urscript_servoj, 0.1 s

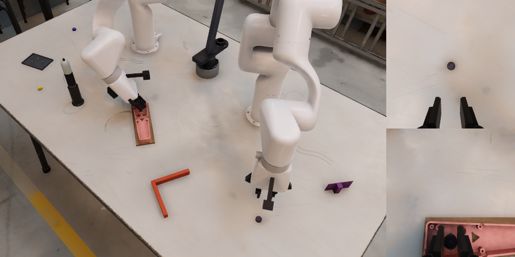R joints 53 15 -21 132 48 51 -150, 362 -32 55, -34 38 -86, 59 80 12, 18. L joints -31 -2 -3 141 0 41 -4, 392 554 108, 0 0 -100, 50 -87 0, 28. Camera 933 750 1001, -49 -43 -76, -67 74 1
servoj([0.9194, 0.2645, -0.3586, 2.3098, 0.8401, 0.8845, -2.6205]) # right
rq_move(202) # right
servoj([-0.5398, -0.0327, -0.0537, 2.4573, 0.0000, 0.7212, -0.0739]) # left
rq_move(176) # left

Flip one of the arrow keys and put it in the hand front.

servoj([0.9124, 0.2865, -0.3500, 2.3096, 0.8611, 0.8722, -2.6432]) # right
rq_move(230) # right
